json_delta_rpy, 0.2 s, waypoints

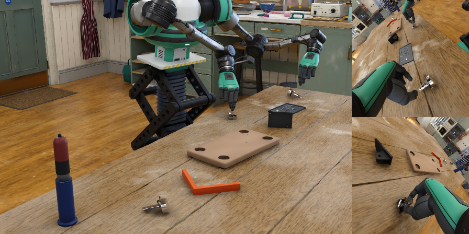R 480 -111 51, 0 -1 -100, 81 -59 0, 4, tips 15 33 124, 16 59 125, 7 44 67, -10 40 59, -21 40 54. L 476 354 75, -8 -2 -100, -35 94 1, 15, tips 15 -26 124, 15 -68 125, 6 -43 74, -10 -40 66, -21 -39 59. Base. Camera 1716 -1441 594, -73 61 -31, 65 76 -1

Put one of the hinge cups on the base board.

{"right": {"position": {"x": 0.1, "y": 0.0, "z": 0.9}, "grip": 0.00, "thumb": {"thumb_x": 0.4, "thumb_y": 6.7, "thumb_z": -1.9}, "index": {"index_x": 0.7, "index_y": -6.6, "index_z": -2.1}, "middle": {"middle_x": 0.0, "middle_y": -0.1, "middle_z": -2.0}, "ring": {"ring_x": 0.0, "ring_y": 0.9, "ring_z": -1.1}, "little": {"little_x": 0.0, "little_y": 0.7, "little_z": -1.7}}, "left": {"position": {"x": -0.1, "y": -0.1, "z": 0.1}, "thumb": {"thumb_x": 0.6, "thumb_y": 0.2, "thumb_z": 0.2}, "index": {"index_x": -0.1, "index_y": 0.1, "index_z": -0.2}, "middle": {"middle_x": 0.0, "middle_y": 0.0, "middle_z": 0.1}, "ring": {"ring_x": 0.0, "ring_y": 0.0, "ring_z": 0.1}, "little": {"little_x": 0.4, "little_y": 0.0, "little_z": -0.2}}}
